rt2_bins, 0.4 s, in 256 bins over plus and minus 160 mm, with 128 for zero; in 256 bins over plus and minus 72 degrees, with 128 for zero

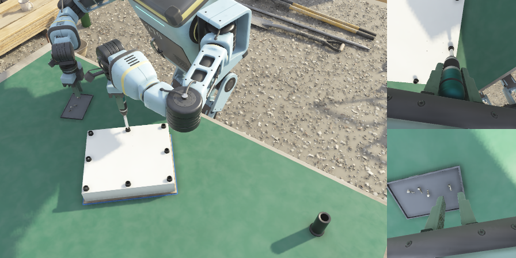R 410 -230 804, -2 3 -100, -74 -67 0, 24. L 378 107 974, 0 -1 -100, -64 -77 1, 31. Base. Camera 745 915 1819, -43 -49 -76, -76 65 0

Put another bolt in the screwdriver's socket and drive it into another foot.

0 128 128 128 128 128 128 200 128 128 126 128 128 128 255 128 128 128
